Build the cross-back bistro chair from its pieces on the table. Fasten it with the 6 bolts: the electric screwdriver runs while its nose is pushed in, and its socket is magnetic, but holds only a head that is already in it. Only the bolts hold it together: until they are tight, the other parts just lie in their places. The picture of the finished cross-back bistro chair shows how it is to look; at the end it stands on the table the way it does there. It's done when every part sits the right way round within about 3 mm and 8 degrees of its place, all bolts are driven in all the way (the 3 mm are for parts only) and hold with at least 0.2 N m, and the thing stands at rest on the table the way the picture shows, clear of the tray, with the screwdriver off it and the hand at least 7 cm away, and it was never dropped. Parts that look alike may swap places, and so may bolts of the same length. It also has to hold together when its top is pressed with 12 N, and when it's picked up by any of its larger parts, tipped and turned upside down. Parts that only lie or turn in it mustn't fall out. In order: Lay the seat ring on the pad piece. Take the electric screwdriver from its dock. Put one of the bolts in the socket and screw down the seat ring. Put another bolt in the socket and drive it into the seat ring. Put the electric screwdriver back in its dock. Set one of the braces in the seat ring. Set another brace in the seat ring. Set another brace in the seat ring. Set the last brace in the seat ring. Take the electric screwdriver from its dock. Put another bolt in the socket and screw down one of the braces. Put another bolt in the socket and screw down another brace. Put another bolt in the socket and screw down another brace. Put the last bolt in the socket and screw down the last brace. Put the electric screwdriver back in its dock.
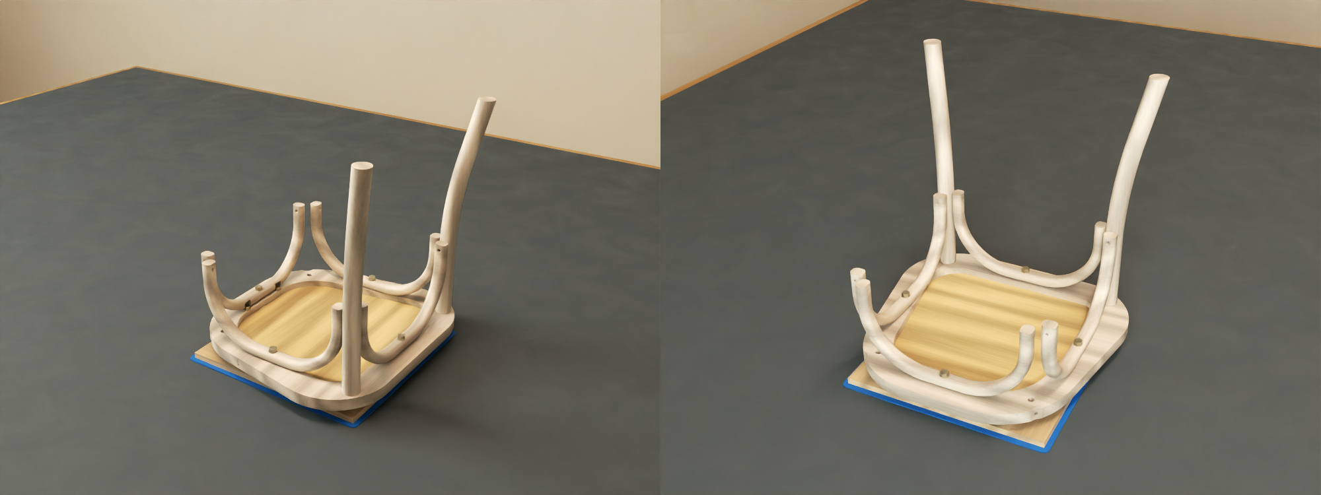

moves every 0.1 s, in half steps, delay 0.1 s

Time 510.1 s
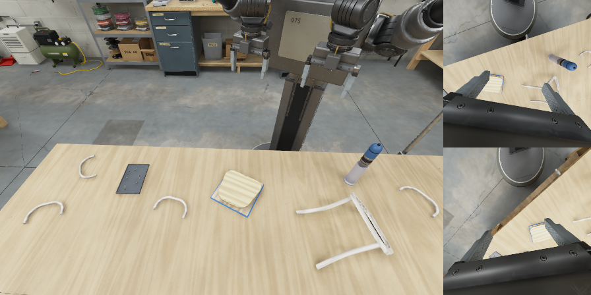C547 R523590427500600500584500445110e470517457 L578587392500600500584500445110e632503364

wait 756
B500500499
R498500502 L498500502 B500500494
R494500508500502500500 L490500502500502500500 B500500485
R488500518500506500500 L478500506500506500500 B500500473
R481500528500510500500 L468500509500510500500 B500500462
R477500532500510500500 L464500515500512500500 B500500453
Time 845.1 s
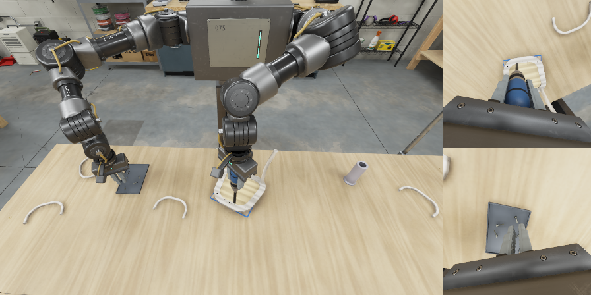C547 R398669362500600500408500460009e374568408 L510633338500600500438500578035e559541369

L500502502
hold
hold
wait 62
R500502500 L500498502
R500512498 L500500502
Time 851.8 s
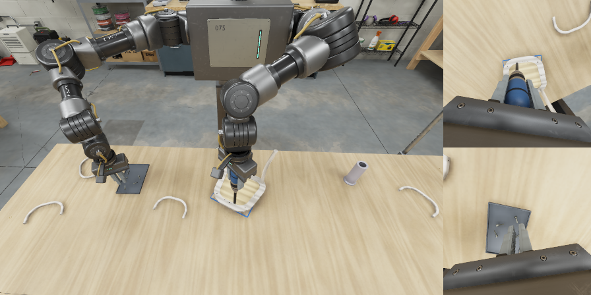C547 R398669362500600500408500460009e374568408 L510634338500600500438500578035e559541369

R500522498 L500502502
R502530496 L500506502502500502500
R502530498 L500506502
R502524498 L500506500
R500516500 L500504500
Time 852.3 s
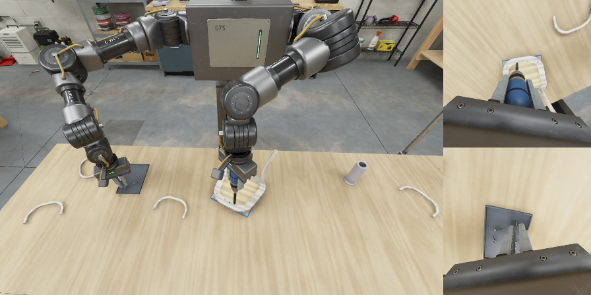C547 R399675361500600501408500460009e376572406 L510636339500600500438500578035e559542368

R500510500 L500506502
L500508502
R500502500 L500510502
R500502500500500500491 L500510500
L500512500
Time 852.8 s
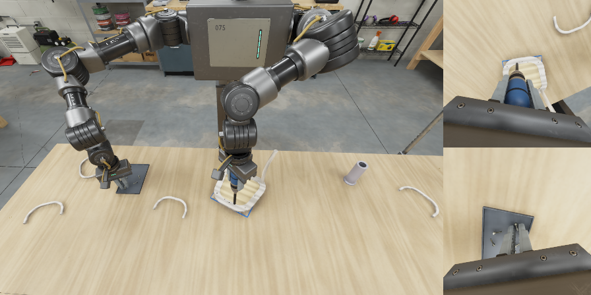C547 R399676361500600500408500460009e376572406 L510636339500600500438500578035e559543368

hold
L498510502
hold
R500500500 L498510502
R500492500
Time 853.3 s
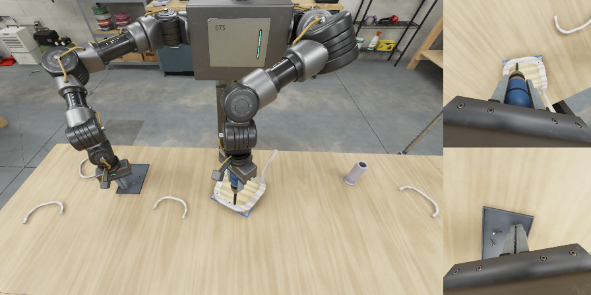C547 R399676361500600500408500460002e376572406 L510637338500600500437500578035e559543368

R498478500 L498510502
R498466500
R498464500
R500472500 L498510500
hold
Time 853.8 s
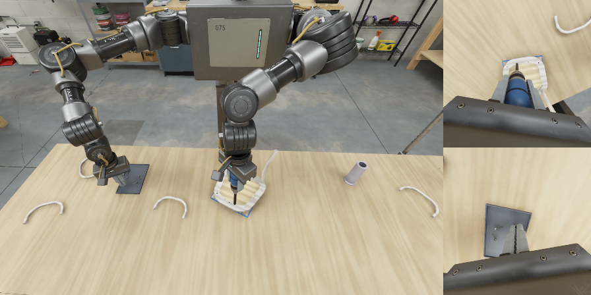C547 R398670362500600500408500460002e374569408 L510637338500600500437500578035e558543368

hold
L498510502
hold
hold
L500510502
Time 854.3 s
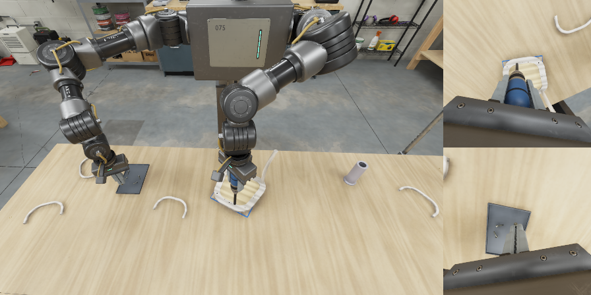C547 R398669362500600500408500460002e374569408 L510637338500600500437500578035e558543368

hold
L500512502
hold
L498512500
hold
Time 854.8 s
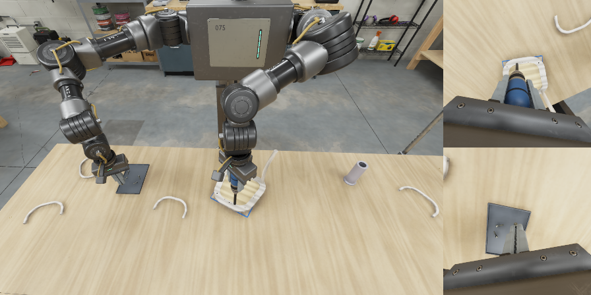C547 R398669362500600500408500460002e374569408 L510637338500600500437500578035e559544368

hold
hold
hold
hold
hold
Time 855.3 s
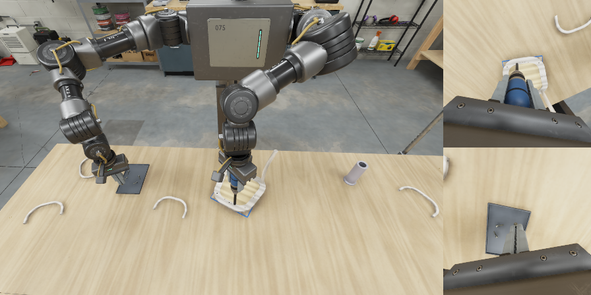C547 R398669362500600500408500460002e374569408 L510637338500600500437500578035e558544368

hold
hold
hold
L500510502
hold
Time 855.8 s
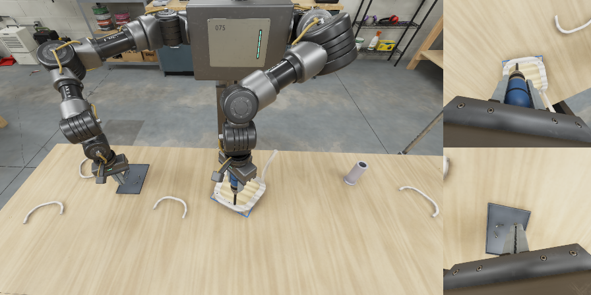C547 R398669362500600500408500460002e374569408 L510638338500600500437500578035e559544368

hold
hold
L500510502
hold
L500512502
